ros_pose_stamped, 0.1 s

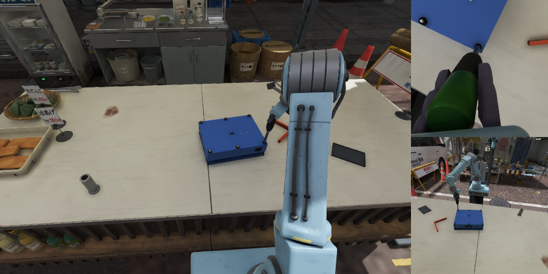R 640 -144 246, 23 24 -94, 71 -70 0, 30. Base. Camera 20 180 775, 69 -4 -72, -6 -100 0
pose: {position: {x: 0.6402, y: -0.1437, z: 0.2464}, orientation: {x: -0.909, y: -0.381, z: -0.156, w: 0.068}}
gripper: {position: 0.0304}
base: {forward: 0.0000, left: 0.0000, turn_left: 0.000}

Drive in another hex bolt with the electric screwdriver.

pose: {position: {x: 0.6402, y: -0.1427, z: 0.2404}, orientation: {x: -0.909, y: -0.381, z: -0.157, w: 0.066}}
gripper: {position: 0.0001}
